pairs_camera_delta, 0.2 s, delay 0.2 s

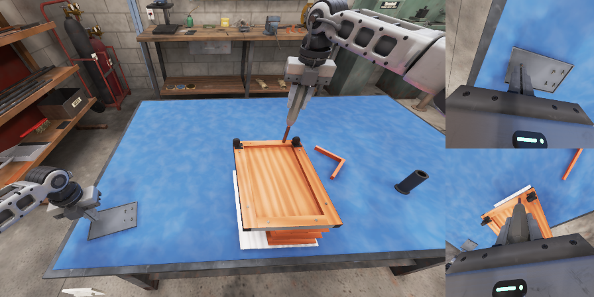R 220 -132 524, 0 70 71, 98 15 -15, 29. L -422 223 579, 3 71 71, 93 -28 24, 2. Base. Head 0 45. Camera 1364, 0 -71 -71

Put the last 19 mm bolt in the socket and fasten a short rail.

R: position x=+0 y=+6 z=+7 rotation rx=-0.4 ry=-0.3 rz=+0.2 grip=-29 | L: position x=+44 y=-16 z=-11 rotation rx=-3.6 ry=-14.2 rz=-28.1 grip=+1 | base forward=+0 left=+0 turn_left=+0.0 | head pan=-0.1 tilt=+0.0
